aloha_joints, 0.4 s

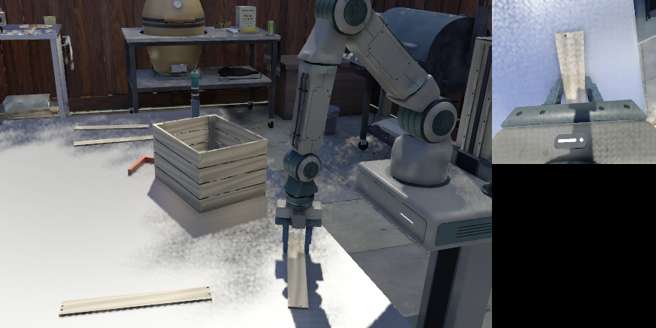R joints -5 41 1 133 -6 7 -58, 411 37 12, 0 0 -100, -93 36 0, 42. Torso joints 527. Base. Camera 849 1012 662, -27 -89 -37, -96 29 2
[-0.093, 0.717, 0.016, 2.314, -0.102, 0.115, -1.012, 0.38, 0.527, 0.000, 0.000, 0.000]

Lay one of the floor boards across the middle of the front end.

[-0.065, 0.623, 0.039, 2.335, -0.100, 0.172, -1.013, 0.29, 0.527, 0.000, 0.000, 0.000]
